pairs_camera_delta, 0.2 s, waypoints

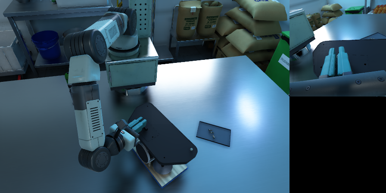R -13 98 743, 61 -37 70, 78 45 -44, 8. Camera 1517, 2 -72 -69

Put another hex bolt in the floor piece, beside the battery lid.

position x=-36 y=-14 z=+23 grip=-8
